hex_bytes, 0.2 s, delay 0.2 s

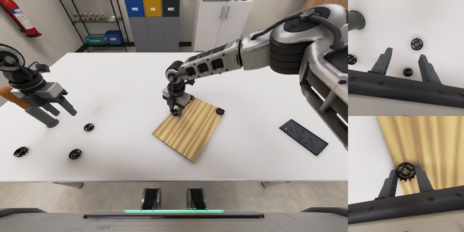R 9 430 364, 0 100 1, 81 1 -58, 37. L -420 340 284, 0 100 0, 100 0 1, 56. Base. Head 0 52. Camera 451, 0 79 62, 100 0 0

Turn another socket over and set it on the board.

8008008008008008007CC8008008008008008007D3800800800800800
